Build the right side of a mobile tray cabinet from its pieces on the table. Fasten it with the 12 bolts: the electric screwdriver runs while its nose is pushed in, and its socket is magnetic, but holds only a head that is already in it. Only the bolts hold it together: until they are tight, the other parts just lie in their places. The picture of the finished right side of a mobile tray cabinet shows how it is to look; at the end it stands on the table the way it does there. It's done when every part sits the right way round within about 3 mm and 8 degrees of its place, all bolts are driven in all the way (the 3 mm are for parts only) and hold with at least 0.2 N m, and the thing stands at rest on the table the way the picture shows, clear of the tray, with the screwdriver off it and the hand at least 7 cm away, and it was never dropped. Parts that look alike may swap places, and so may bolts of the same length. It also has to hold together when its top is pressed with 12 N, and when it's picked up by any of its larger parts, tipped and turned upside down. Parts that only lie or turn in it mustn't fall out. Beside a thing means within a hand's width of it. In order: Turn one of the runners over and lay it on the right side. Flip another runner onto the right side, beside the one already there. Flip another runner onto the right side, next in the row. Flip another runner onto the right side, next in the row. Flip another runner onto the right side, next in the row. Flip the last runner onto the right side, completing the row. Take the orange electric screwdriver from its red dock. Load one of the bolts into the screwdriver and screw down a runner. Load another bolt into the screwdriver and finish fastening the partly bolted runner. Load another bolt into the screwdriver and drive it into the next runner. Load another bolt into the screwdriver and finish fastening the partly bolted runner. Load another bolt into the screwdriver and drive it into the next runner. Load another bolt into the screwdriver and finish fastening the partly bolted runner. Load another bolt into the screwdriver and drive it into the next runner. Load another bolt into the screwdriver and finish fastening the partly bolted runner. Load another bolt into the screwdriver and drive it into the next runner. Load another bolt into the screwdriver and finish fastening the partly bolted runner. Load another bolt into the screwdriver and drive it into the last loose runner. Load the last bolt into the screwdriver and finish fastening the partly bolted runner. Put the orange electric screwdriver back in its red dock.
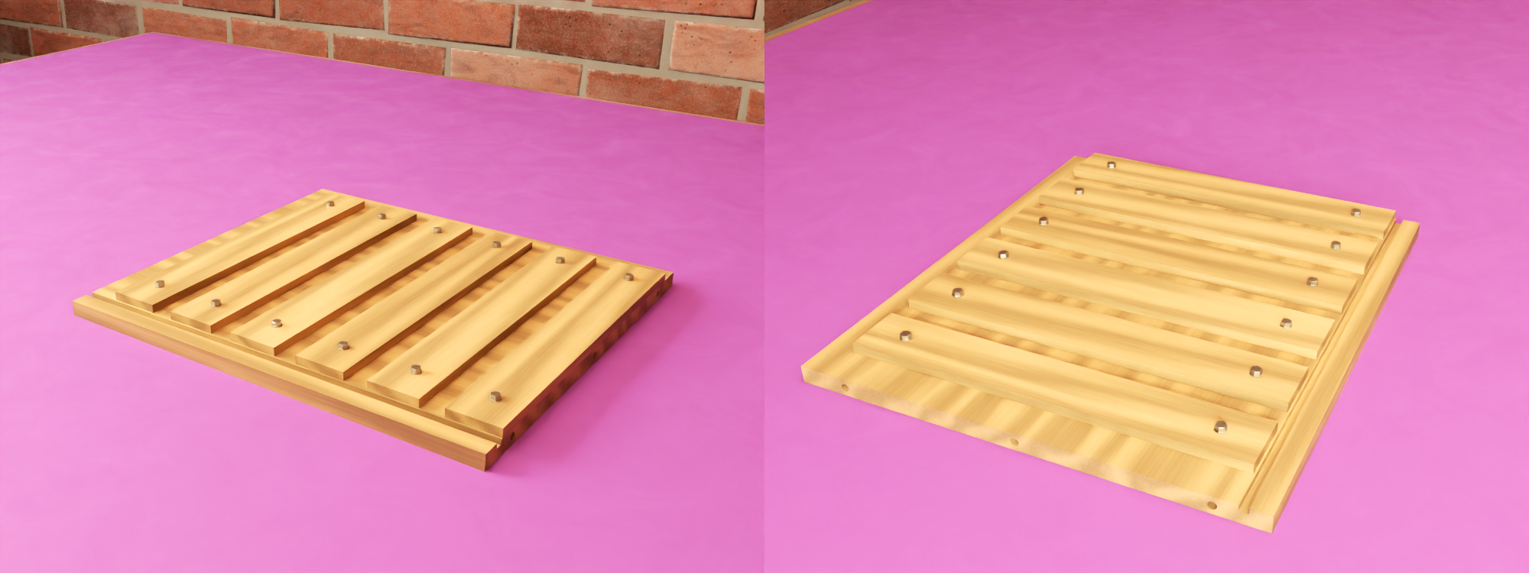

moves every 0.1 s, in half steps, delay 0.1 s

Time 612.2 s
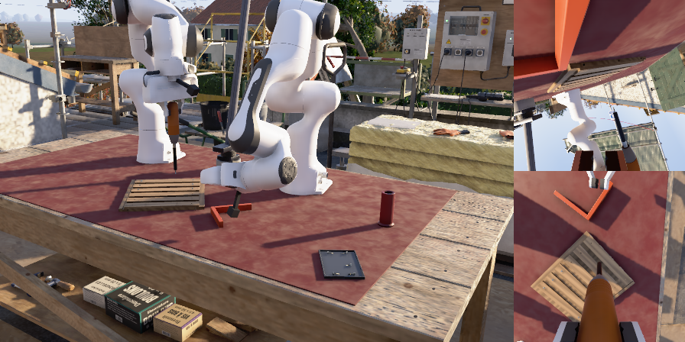C516 R431570641505600496438500421034e391489753 L470616612433535565426467442010e530498640

R419532543501508502500 L568516437448524509500
R419532543500508500500 L567514435449526508500
R423530543502506499500 L569514436448526506500
R432530538503506501500 L569514436450530505500
